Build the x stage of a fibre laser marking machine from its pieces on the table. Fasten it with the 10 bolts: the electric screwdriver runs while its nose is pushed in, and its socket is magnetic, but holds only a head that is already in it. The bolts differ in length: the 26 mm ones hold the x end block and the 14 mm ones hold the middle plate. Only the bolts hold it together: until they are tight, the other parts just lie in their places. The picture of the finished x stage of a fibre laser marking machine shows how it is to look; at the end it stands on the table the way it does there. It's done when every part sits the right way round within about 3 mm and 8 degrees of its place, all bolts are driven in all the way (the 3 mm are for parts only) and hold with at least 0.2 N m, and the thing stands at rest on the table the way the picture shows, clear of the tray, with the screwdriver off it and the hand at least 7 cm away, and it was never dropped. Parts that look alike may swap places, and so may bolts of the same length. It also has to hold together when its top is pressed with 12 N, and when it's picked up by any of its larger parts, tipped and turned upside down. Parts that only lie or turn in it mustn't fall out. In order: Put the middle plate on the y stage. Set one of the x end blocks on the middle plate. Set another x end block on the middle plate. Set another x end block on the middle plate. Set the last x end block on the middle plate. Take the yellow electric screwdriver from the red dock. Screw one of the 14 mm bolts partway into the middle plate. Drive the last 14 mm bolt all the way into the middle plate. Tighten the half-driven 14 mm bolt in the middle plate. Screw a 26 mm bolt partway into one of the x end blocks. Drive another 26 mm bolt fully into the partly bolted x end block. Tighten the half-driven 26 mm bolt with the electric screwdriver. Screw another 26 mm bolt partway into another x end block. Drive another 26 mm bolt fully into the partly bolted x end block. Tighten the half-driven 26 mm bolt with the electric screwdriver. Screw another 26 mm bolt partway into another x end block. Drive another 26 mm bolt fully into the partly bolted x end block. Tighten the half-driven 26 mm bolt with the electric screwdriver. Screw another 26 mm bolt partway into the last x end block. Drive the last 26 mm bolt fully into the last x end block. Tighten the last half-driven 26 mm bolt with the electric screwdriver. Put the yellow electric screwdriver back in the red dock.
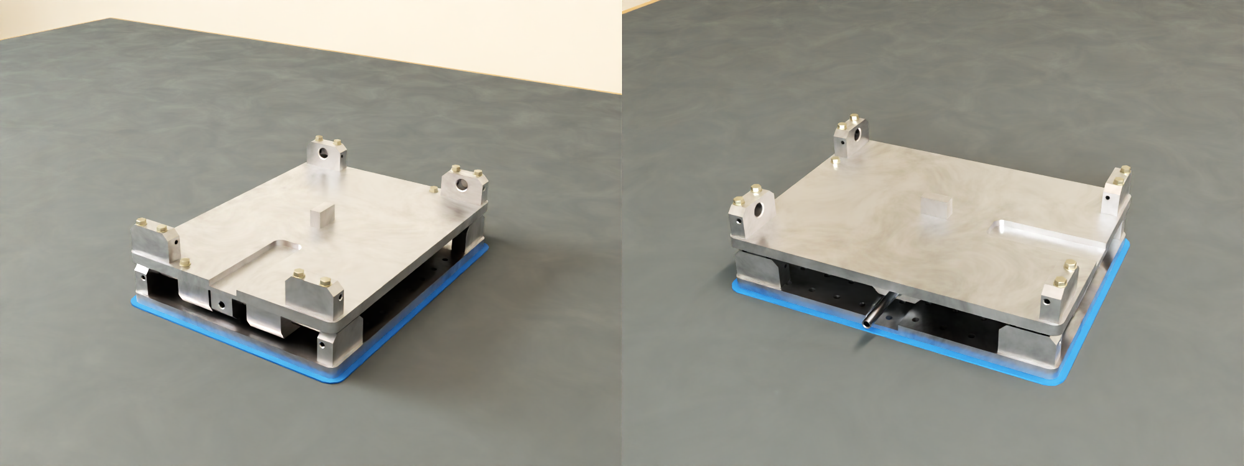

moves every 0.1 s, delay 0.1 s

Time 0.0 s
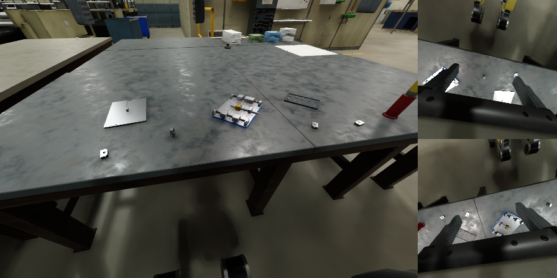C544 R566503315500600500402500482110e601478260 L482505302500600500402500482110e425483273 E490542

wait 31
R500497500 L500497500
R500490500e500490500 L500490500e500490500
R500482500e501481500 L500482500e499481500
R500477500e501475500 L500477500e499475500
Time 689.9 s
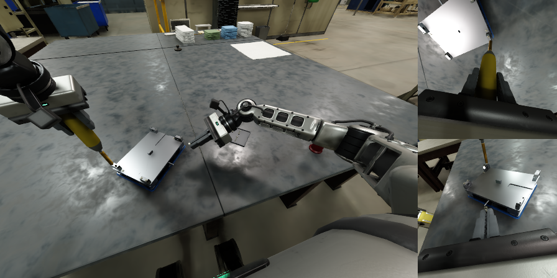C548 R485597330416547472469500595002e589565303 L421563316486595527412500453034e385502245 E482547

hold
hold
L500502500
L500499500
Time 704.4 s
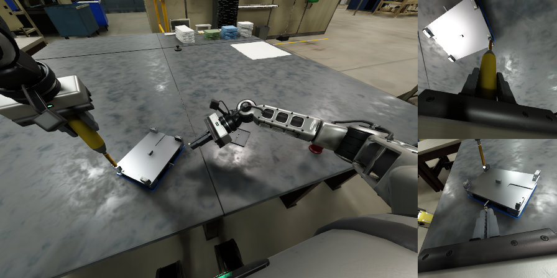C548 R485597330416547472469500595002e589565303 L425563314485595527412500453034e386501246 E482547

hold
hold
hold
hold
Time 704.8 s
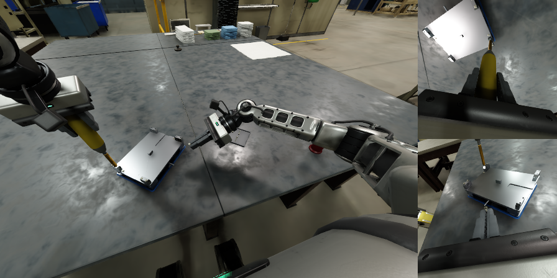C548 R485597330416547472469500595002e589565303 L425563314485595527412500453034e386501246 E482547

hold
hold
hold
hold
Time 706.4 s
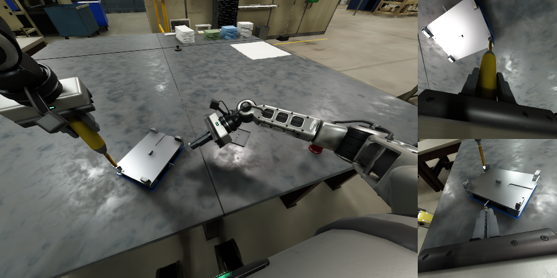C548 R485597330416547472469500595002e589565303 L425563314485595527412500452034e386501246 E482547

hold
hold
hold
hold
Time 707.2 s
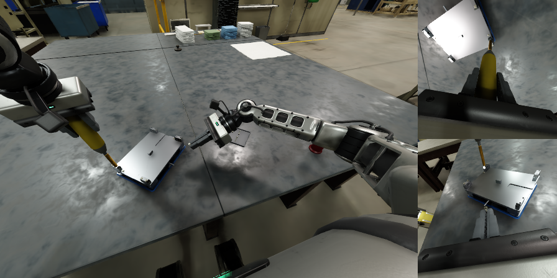C548 R485597330416547472469500595002e589565303 L425563314485595527412500453034e386501246 E482547

hold
hold
hold
hold
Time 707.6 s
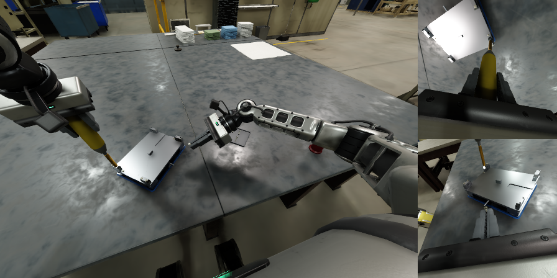C548 R485597330416547472469500595002e589565303 L425563314485595527412500453034e386501246 E482547

hold
hold
hold
L500502500
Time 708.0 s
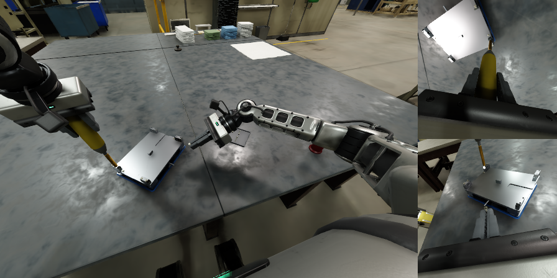C548 R485597330416547472469500595002e589565303 L425563314485595527412500453034e386501246 E482547

L500503500
L500504500
L500505500
hold
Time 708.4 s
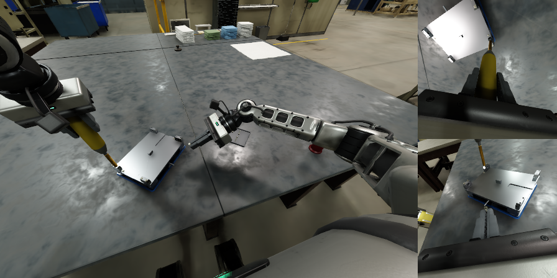C548 R485597330416547472469500595002e589565303 L425564314485595527412500452034e386501246 E482547

hold
hold
hold
L499504501
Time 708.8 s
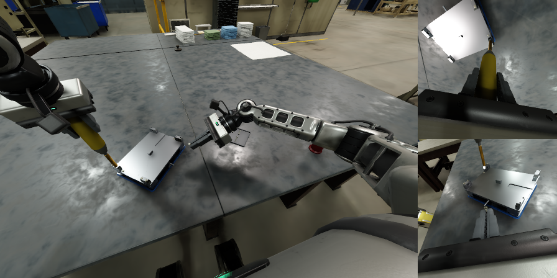C548 R485597330416547472469500595002e589565303 L425564314485595527412500452034e386501246 E482547

hold
hold
L500503500
hold
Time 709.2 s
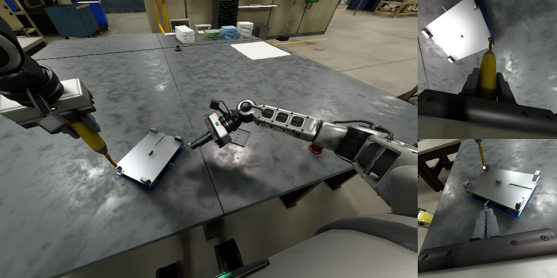C548 R485597330416547472469500595002e589565303 L425564314485595527412500452034e386501246 E482547

hold
L500504500
hold
hold
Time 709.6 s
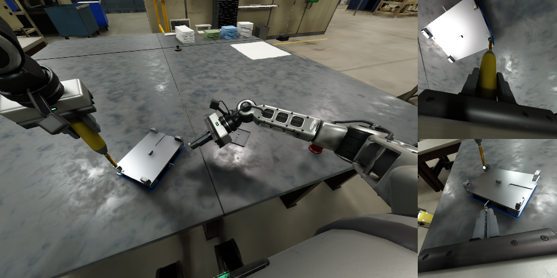C548 R485597330416547472469500595002e589565303 L425564314485595527412500452034e386501246 E482547

hold
hold
hold
hold
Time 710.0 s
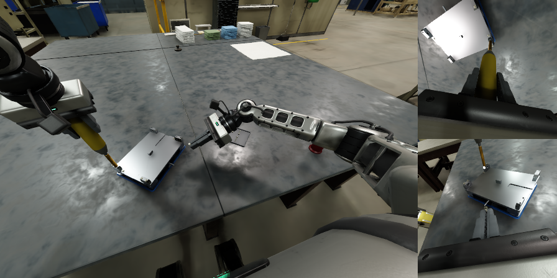C548 R485597330416547472469500595002e589565303 L425564314485595527412500452034e386501246 E482547

hold
L500504500
hold
hold
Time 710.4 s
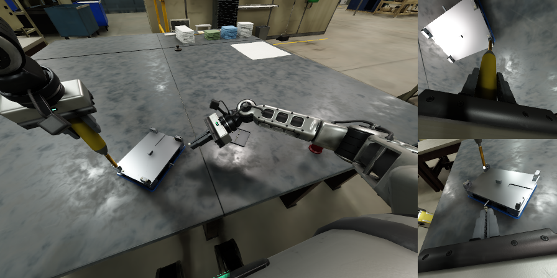C548 R485597330416547472469500595002e589565303 L425564314485595527412500452034e386501246 E482547

hold
hold
L500504501
hold
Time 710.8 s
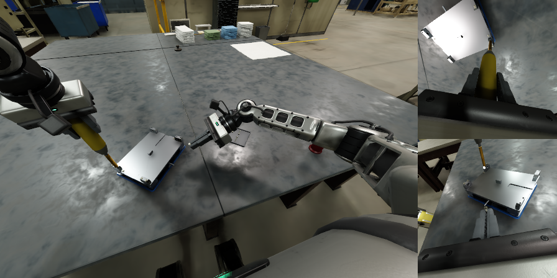C548 R485597330416547472469500595002e589565303 L425565314485595527412500452034e386502246 E482547

hold
hold
L500504500
hold
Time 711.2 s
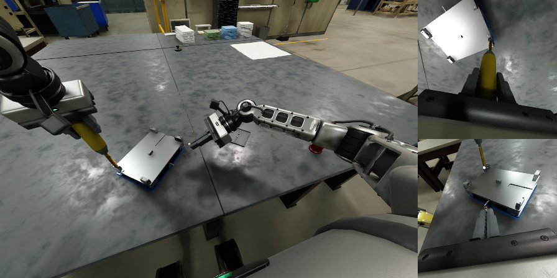C548 R485597330416547472469500595002e589565303 L426565314485595527412500452034e386502247 E482547

hold
hold
hold
hold
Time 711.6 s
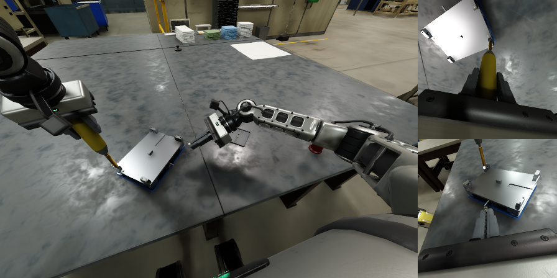C548 R485597330416547472469500595002e589565303 L426565314485595527412500452034e386502247 E482547

hold
hold
hold
hold
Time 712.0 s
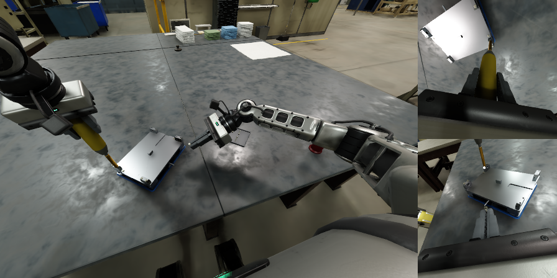C548 R485597330416547472469500595002e589565303 L425565314485595527412500452034e386502247 E482547

hold
hold
hold
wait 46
L499501500
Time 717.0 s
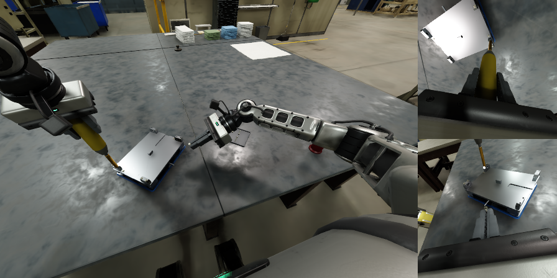C548 R485597330416547472469500595002e589565303 L425565314485595527412500452034e386502247 E482547

L499497500
L499494500
L501490500
L507483502501500498500
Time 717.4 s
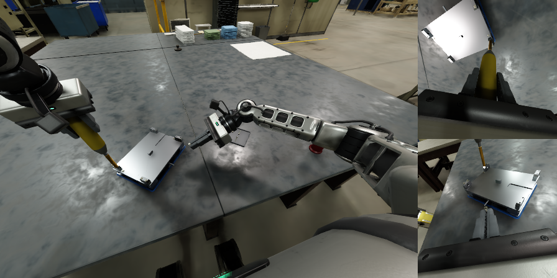C548 R485597330416547472469500595002e589565303 L425563314486595527412500453034e386501246 E482547

L515480504502500496500
L526484507502500493500e508493506
L536488511503500489500
L544491513505500487500
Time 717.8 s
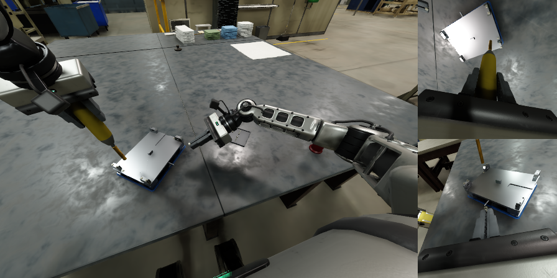C548 R485597330416547472469500595002e589565303 L436556317496595530413511453034e389498248 E482547

L548493513505500486500e510499516
L549495513505500485500
L547496513505500486500
L541499512504501488500e511502516
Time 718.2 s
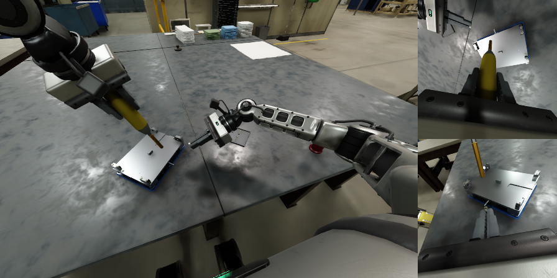C548 R485597330416547472469500595002e589565303 L457554323516592536417533454034e393499256 E482547

L534501510503501490500
L519501505502500494500
L506500501
hold
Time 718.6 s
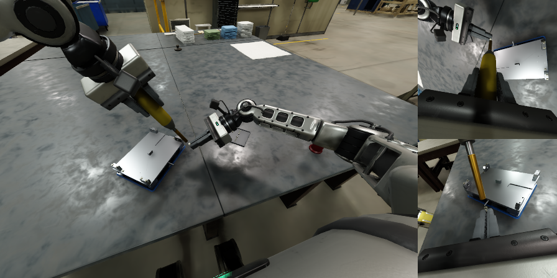C548 R485597330416547472469500595002e589565303 L467555325525589539421541456034e396500260 E482547

hold
hold
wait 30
R499499500500500500507
R498496499
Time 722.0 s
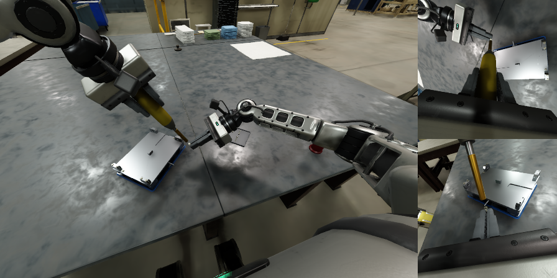C548 R485597330416547472469500595002e589565303 L467555325525589539421541456034e396500260 E482547

R497494499
R497494499
R498493499
R498494499
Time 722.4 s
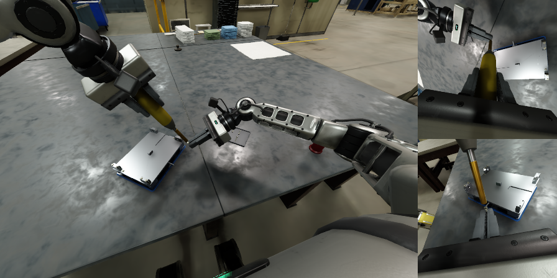C548 R484595330416547472469500595002e589564304 L466555325525589539421541456034e396500260 E482547

R498495499
R498496499
R498495499
R498494499 L500500500
